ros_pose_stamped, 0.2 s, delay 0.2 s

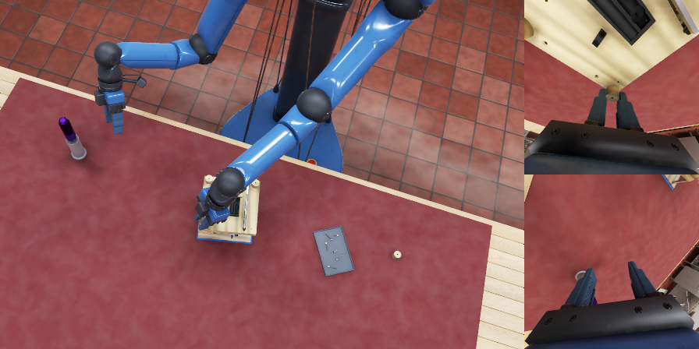R 495 -483 187, 47 13 -87, 60 68 43, 58. L 690 -138 152, 25 -26 -93, 73 68 0, 21. Base. Camera 1170 51 1660, -41 -4 -91, -29 95 9
right_pose: {position: {x: 0.4954, y: -0.4834, z: 0.1868}, orientation: {x: 0.372, y: 0.894, z: 0.156, w: 0.196}}
right_gripper: {position: 0.0582}
left_pose: {position: {x: 0.6905, y: -0.1376, z: 0.1516}, orientation: {x: 0.392, y: 0.901, z: -0.072, w: 0.169}}
left_gripper: {position: 0.0214}
base: {forward: 0.0000, left: 0.0000, turn_left: 0.000}

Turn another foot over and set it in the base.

right_pose: {position: {x: 0.5014, y: -0.5548, z: 0.1875}, orientation: {x: 0.369, y: 0.896, z: -0.068, w: 0.239}}
left_pose: {position: {x: 0.6906, y: -0.1375, z: 0.1515}, orientation: {x: 0.391, y: 0.902, z: -0.073, w: 0.169}}
left_gripper: {position: 0.0115}
base: {forward: 0.0000, left: 0.0002, turn_left: 0.000}
